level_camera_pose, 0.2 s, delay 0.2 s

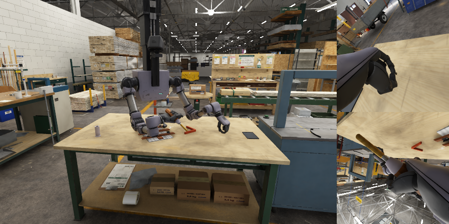R 89 323 1216, 78 -59 21, 33 67 66, 0, tips 35 63 103, 21 37 68, 5 36 68, -11 32 64, -25 29 62. L 427 541 1372, 0 100 -1, -63 1 78, 0, tips 16 -40 108, 21 -52 109, 5 -43 69, -12 -42 61, -27 -39 55. Base. Camera 1384, 0 26 97, 100 0 0
R522581554578441521533567566000t500500500i500500500m500500500r500500500l500500500 L607635593500600499437501578000t500500500i500500500m500500500r500500500l500500500 B500500500

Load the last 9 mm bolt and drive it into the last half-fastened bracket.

R523581554579442521533568566000t499502499i498510488m504510489r502512488l501511484 L603634591500600500441500581000t501497499i500504498r500500499
